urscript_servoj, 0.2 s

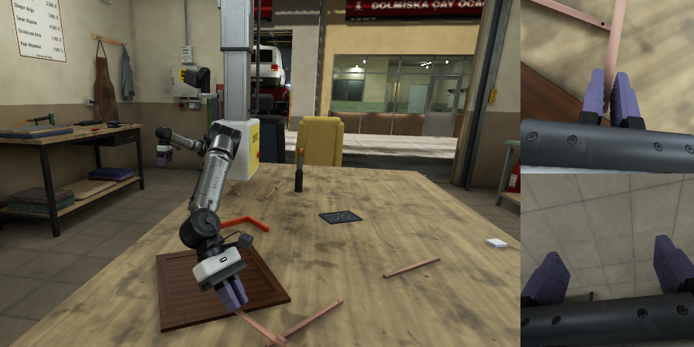R joints 64 38 -53 110 76 -115 62, 491 -198 842, 0 0 -100, 0 100 0, 94. L joints 49 119 -123 55 104 -42 -90, -221 925 819, -57 37 -73, 54 84 0, 12. Torso joints 147. Base. Camera -347 1447 1235, 15 -96 -25, -99 -16 2
servoj([1.1102, 0.6684, -0.9238, 1.9259, 1.3300, -2.0060, 1.0860]) # right
rq_move(0) # right
servoj([0.8480, 2.0774, -2.1433, 0.9524, 1.8115, -0.7409, -1.5682]) # left
rq_move(223) # left
set_torso([0.147])
set_base([0.000, 0.000, 0.0000])

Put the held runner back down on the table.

servoj([0.8289, 2.0924, -2.1150, 0.9598, 1.8127, -0.7535, -1.5796]) # left
rq_move(231) # left
set_base([0.000, 0.000, 0.0001])
